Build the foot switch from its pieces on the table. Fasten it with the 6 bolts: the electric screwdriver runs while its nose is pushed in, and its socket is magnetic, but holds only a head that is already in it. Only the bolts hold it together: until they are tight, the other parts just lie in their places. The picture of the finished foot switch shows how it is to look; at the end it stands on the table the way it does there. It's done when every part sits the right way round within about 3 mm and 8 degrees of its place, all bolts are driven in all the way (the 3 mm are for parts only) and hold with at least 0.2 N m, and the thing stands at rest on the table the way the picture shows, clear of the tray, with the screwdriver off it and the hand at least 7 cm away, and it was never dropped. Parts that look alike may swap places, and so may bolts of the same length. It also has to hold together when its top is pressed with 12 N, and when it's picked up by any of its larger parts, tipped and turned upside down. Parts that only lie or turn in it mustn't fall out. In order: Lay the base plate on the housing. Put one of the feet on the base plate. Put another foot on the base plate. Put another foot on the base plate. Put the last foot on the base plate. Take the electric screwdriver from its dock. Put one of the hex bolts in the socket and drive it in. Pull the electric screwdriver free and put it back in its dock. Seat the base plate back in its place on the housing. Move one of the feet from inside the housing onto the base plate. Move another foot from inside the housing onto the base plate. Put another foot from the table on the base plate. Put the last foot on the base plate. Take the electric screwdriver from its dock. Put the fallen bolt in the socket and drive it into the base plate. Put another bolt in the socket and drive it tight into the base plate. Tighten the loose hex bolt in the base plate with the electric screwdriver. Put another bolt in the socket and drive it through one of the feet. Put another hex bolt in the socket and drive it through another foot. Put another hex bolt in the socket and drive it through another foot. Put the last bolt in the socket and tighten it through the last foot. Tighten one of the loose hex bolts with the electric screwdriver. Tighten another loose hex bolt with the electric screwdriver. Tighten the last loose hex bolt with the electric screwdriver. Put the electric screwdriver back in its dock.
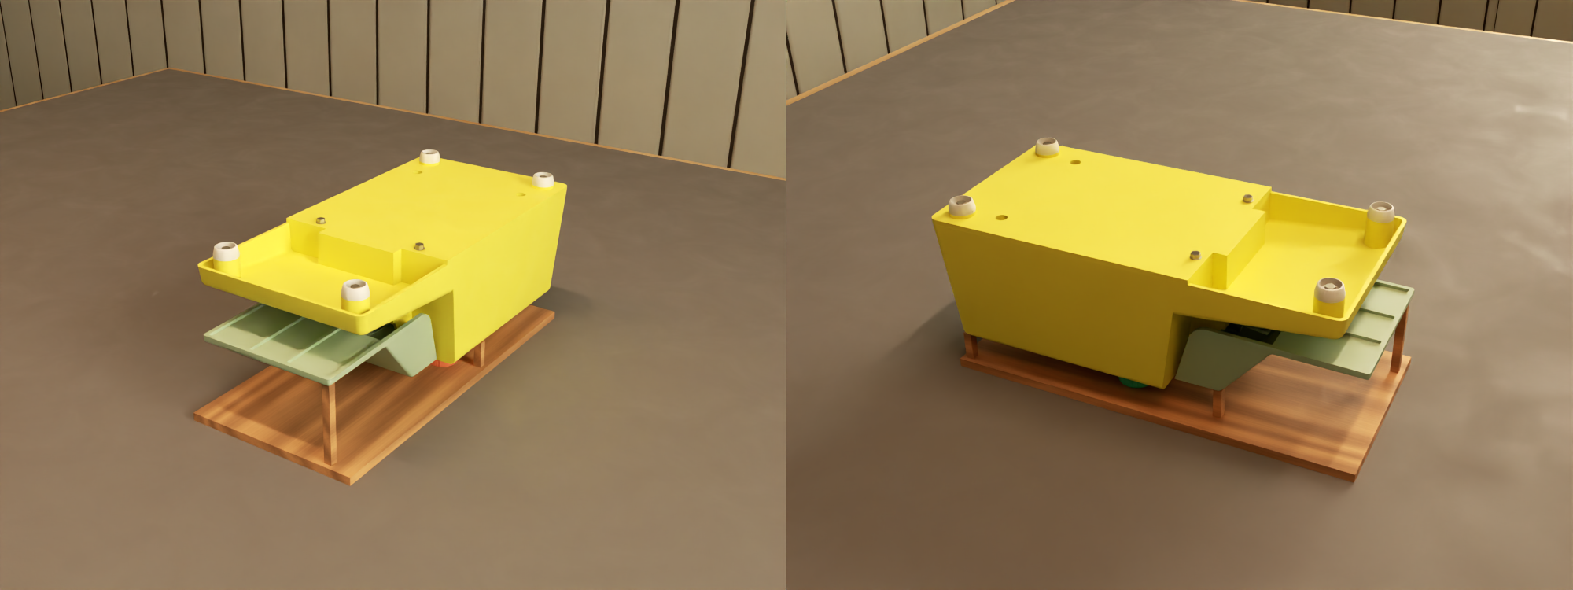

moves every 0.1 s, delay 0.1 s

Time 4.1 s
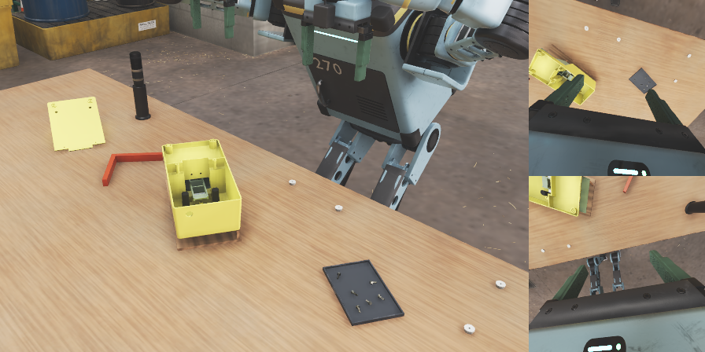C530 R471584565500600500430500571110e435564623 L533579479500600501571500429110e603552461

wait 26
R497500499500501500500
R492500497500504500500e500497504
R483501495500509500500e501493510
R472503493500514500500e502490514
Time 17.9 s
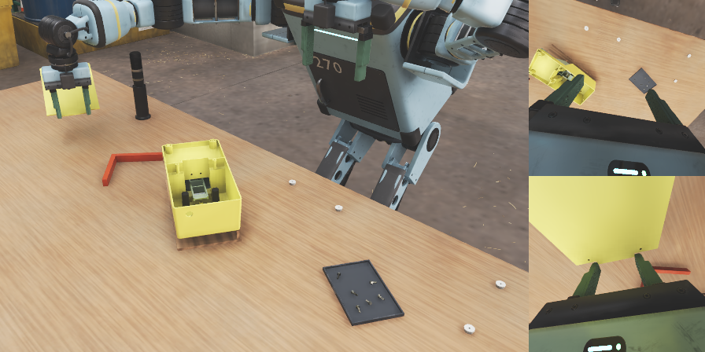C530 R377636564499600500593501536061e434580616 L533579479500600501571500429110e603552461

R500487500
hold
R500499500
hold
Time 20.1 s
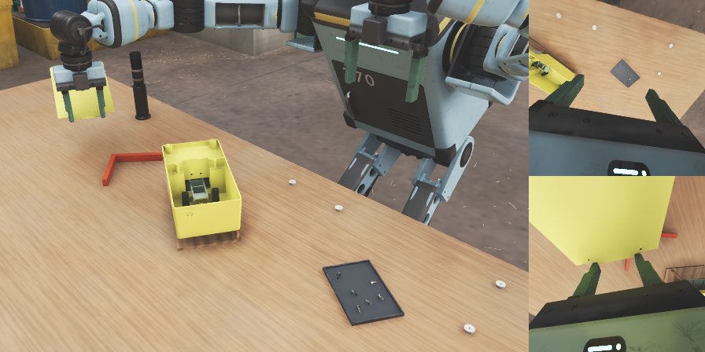C530 R394630541500600500593500536061e451577592 L549579455500600501570500429110e620552437

hold
hold
hold
hold
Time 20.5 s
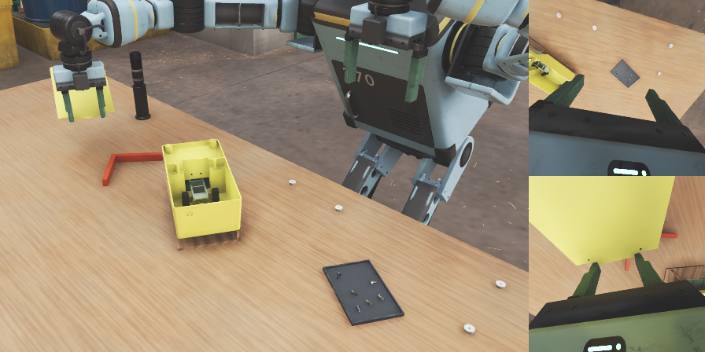C530 R394630541500600500593500536061e451577592 L550579455500600501570500429110e619552437

hold
hold
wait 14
R500499499501502500500
R501496497501505500500
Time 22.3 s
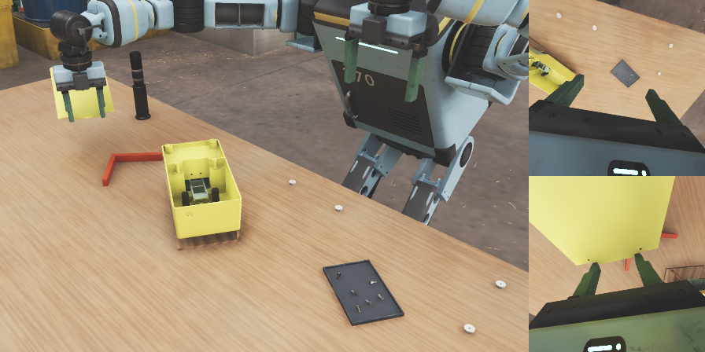C530 R394630541500600500593500536061e451577592 L550579455500600501570500429110e619552437

R504492493501510501500
R506487489502517502500
R509482485504524502500
R513479481504530502500
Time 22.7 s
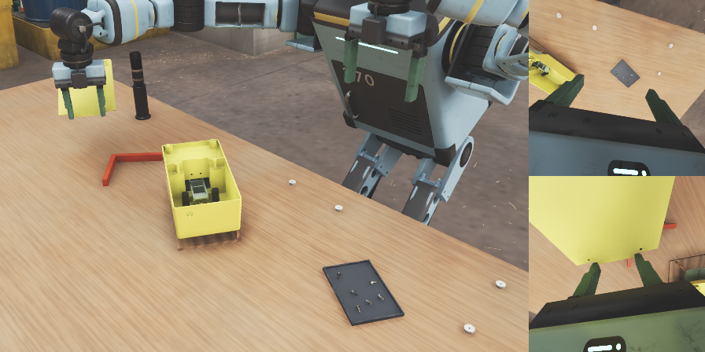C530 R395627538499600502598501521061e452576590 L550579455500600501570500429110e619552437

R516479479504534503500
R518479481504535503500
R521480482504535504500
R523481482504535505500
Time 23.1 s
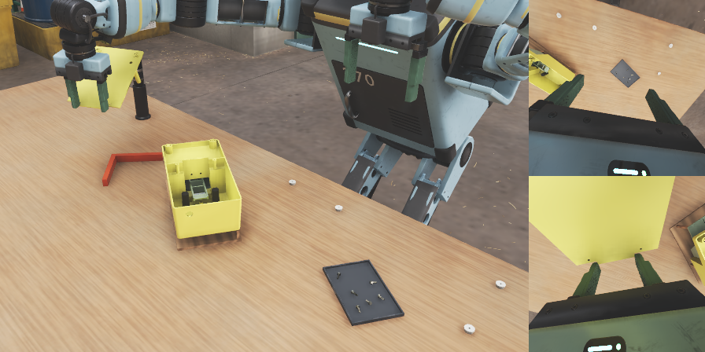C530 R402618530497600508596505472061e454571582 L550579455500600501570500429110e619552437

R524483482504534505500
R526484482504534505500
R527486483504535506500
R528487484503535507500
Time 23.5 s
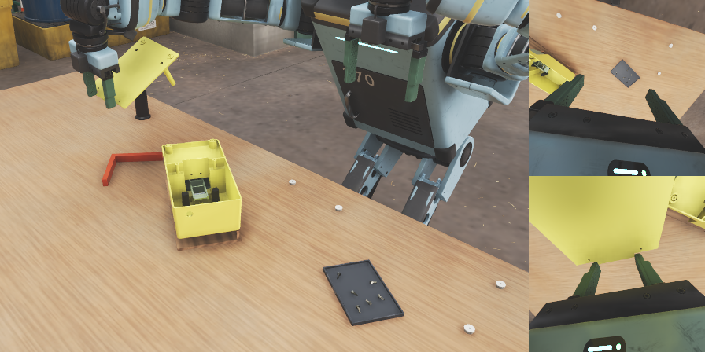C530 R412610522495599515569515429061e457567577 L550579455500600501570500429110e619552437

R529488485503534508500
R530490486503534508500e508486489
R531491487503534508500e510481489
R531492486502534509500e512478489
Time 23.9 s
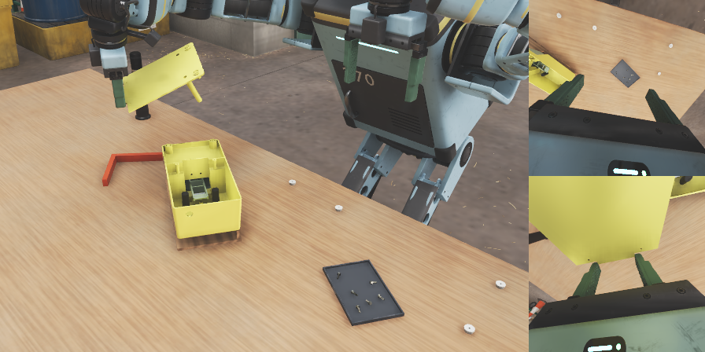C530 R425605515493597523522524405061e459563572 L550579455500600501570500429110e620551437

R531496488502534510500e513483488 Le499504500
R532495489502534510500
R533499490502534510500e512487488
R533500490501533512500
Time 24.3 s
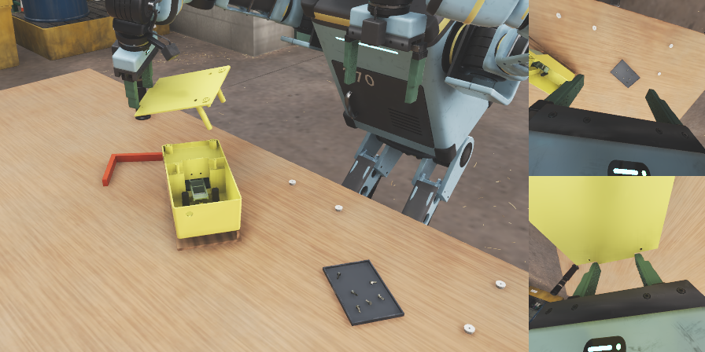C530 R438603509492595530469526409061e464556567 L550579455500600501570500429110e619552437

R533505493502533513500
R533511494502533512500e510496490
R530512495501532512500
R527515498501530513500
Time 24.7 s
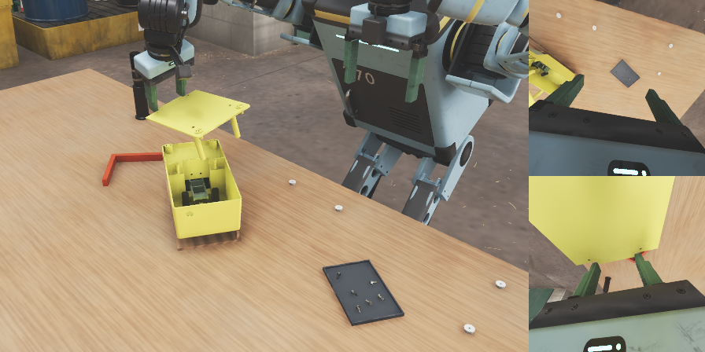C530 R452605506490593537425517436061e469551562 L550579455500600501570500429110e620551437

R524519499501526512500
R518524500500520509500
R511528500500513505500
R505531500500507503500
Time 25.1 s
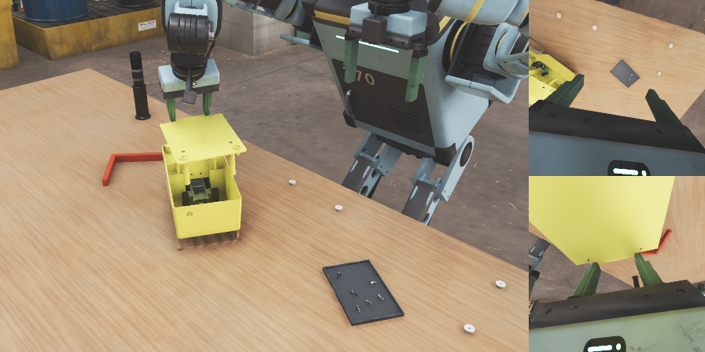C530 R463613505489590542405503470061e471552558 L550579455500600501570500429110e620551437

R502531500
R500527500499501500500
R500521500
R500514500
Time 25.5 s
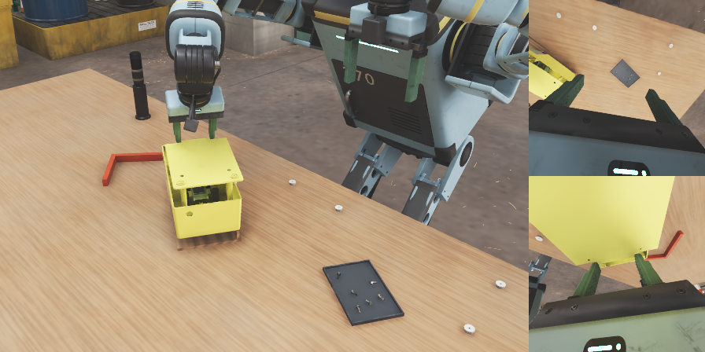C530 R464626505490590543403500476061e470558556 L550579455500600501570500429110e620551437

R500508500
hold
hold
hold
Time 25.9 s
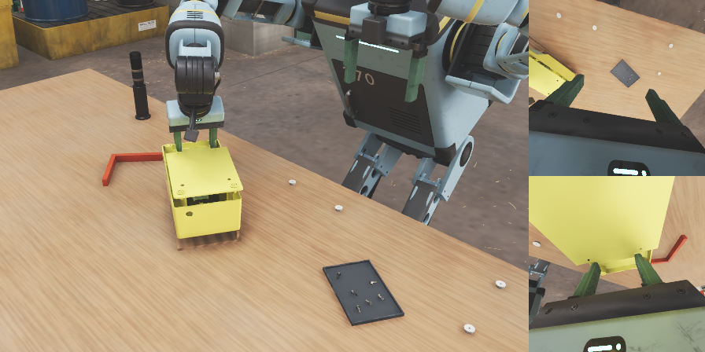C530 R464631505490590542403500476061e470560556 L550579455500600501570500429110e620551437

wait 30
R499502499
R499505498
R499508498500499499500
R499510498
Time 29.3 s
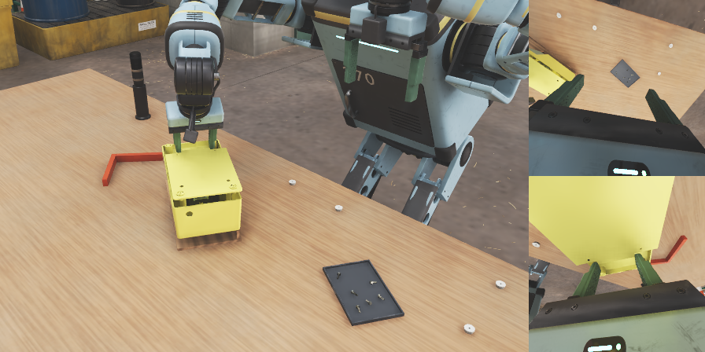C530 R464631505490590542403500476061e470561555 L550579455500600501570500429110e620551437

R499510499
R499508499
R500505500
R500503500
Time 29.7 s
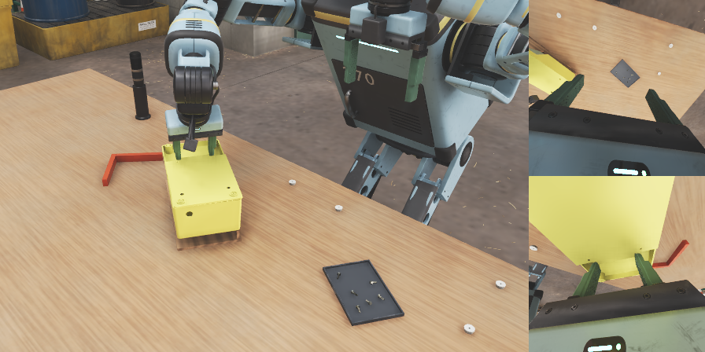C530 R463635504490590543403501475061e470563554 L550579455500600501570500429110e620551437

hold
hold
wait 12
R500502501500500499516
hold
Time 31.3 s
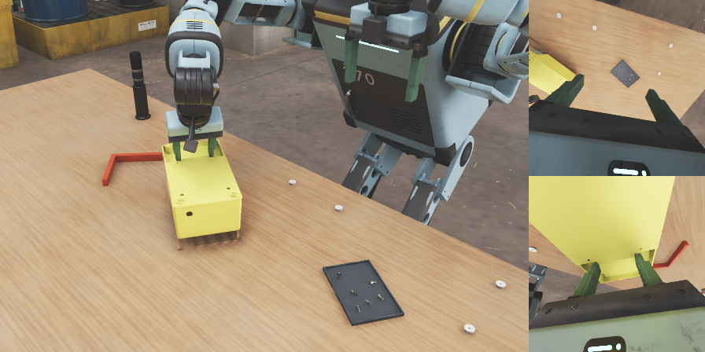C530 R463636504490590542403501475061e470563554 L550579455500600501570500429110e620551437

hold
R500500500
hold
hold
hold
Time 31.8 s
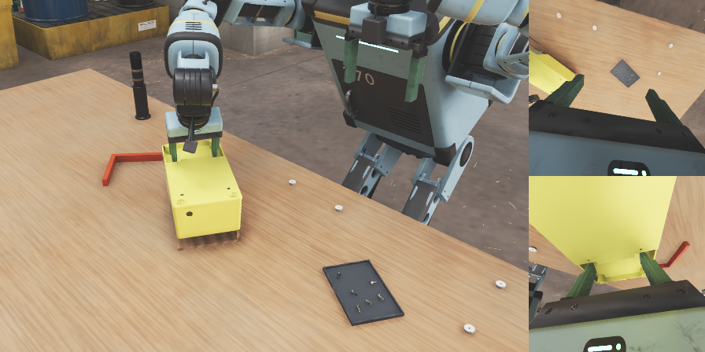C530 R463636504491590542403501475077e470564555 L550579455500600501570500429110e620551437

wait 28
L499501500500500501500
L496502499500500502500
L494503499500500503500
L491504499500500504500
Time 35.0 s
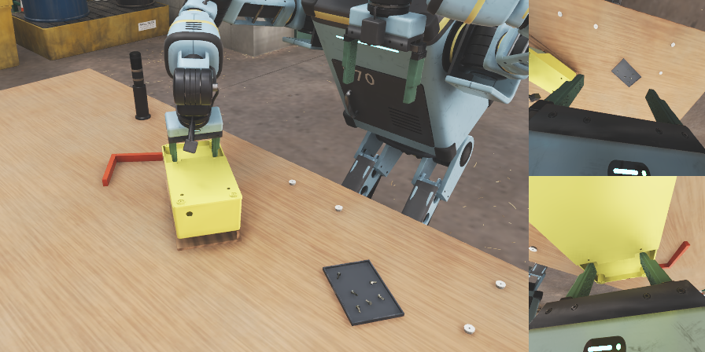C530 R463636504491590542403501475077e470564555 L549579455498600501570502429110e620552437

L489505498499500506500
L486505497499500507500
L484506497499500508500
L482507496499500510500
